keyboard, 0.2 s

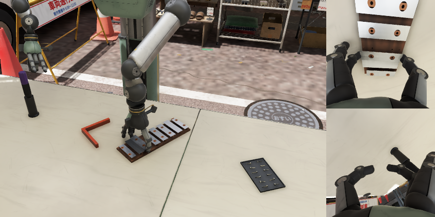R -612 669 1307, 2 90 -43, 61 -35 -71, 26, tips 0 -23 129, 23 101 130, 0 21 131, -23 101 131. L -89 782 933, 2 100 0, 65 -1 -76, 87, tips 0 54 145, 23 -77 145, 0 -51 147, -23 -77 145. Base. Camera 808, 0 56 83, 100 -1 0

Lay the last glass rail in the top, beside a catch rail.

R> x1 L> d5 r5 w5 x15
